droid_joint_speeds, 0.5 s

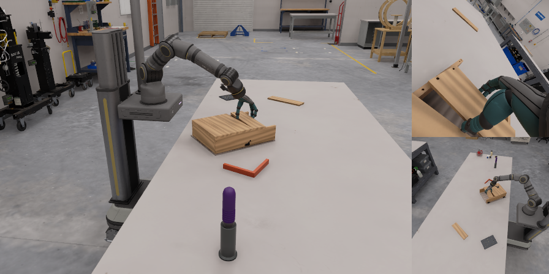R joints 47 48 31 75 7 44 -66, 567 -176 93, -7 -7 -100, 84 53 -9, 64, tips 13 1 105, 18 78 106, 3 78 105. Torso joints 487. Base. Camera 652 -1613 607, -17 90 -40, 98 18 -1

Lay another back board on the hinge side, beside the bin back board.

[-0.19, -0.10, -0.16, 0.03, -0.17, -0.01, 0.18, 0.19, 0.000, 0.000, 0.000, 0.000, 0.000, 0.000, 0.000, 0.000, 0.000, 0.000, 0.000, 0.000, 0.000]
